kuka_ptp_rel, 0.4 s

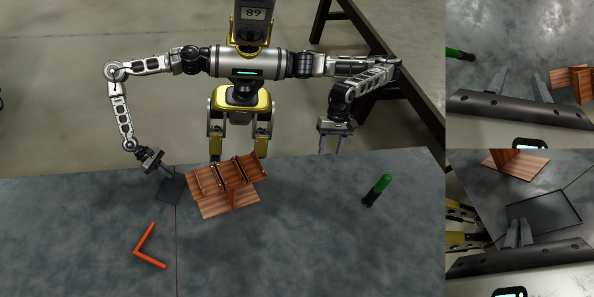R joints 71 81 -120 97 -10 37 -125, 353 -301 787, 29 76 -58, 94 -35 0, 6. L joints 133 74 -115 127 -91 81 52, 408 291 1063, 42 0 -91, 0 -100 0, 50. Torso joints 400. Base. Camera 1067 -77 1880, -62 0 -78, -4 100 3

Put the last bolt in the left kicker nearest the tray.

R: PTP_REL {A1 12.66, A2 9.18, A3 2.41, A4 15.03, A5 -37.14, A6 -2.60, A7 33.30}
R: GRIP(0.0)
L: PTP_REL {A1 -0.03, A2 -0.08, A3 -0.01, A4 -0.05, A5 0.00, A6 -0.03, A7 0.02}
